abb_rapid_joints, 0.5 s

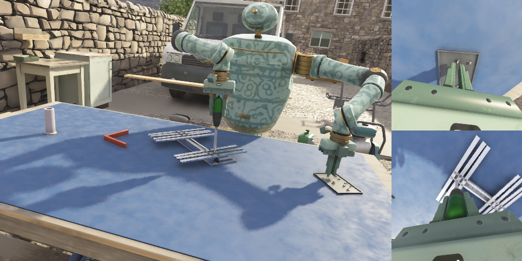R joints 113 12 -104 73 -104 94 21, 575 -36 194, 4 5 -100, 16 -99 -5, 34. L joints 97 62 -111 91 -114 78 -150, 499 400 29, -1 0 -100, -38 93 0, 9. Torso joints 259. Base. Camera 1591 231 457, -90 -31 -31, -35 93 9
T_ROB_R: MoveAbsJ [112.7,11.8,-104.1,73.2,-104.0,93.9,21.5], vmax, fine, tool0;
T_ROB_R: g_MoveTo 34.5;
T_ROB_L: MoveAbsJ [97.2,62.4,-110.6,91.3,-114.4,78.3,-150.4], vmax, fine, tool0;
T_ROB_L: g_MoveTo 9.2;
Set_torso [259.4];
Set_base [0.0,0.0,0.0];

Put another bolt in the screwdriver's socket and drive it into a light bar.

T_ROB_R: MoveAbsJ [112.8,11.8,-104.1,73.2,-104.0,94.0,21.4], vmax, fine, tool0;
T_ROB_R: g_MoveTo 24.5;
T_ROB_L: MoveAbsJ [96.8,62.3,-110.7,91.2,-114.5,77.8,-150.1], vmax, fine, tool0;
T_ROB_L: g_MoveTo 9.6;
Set_base [0.0,0.2,0.0];
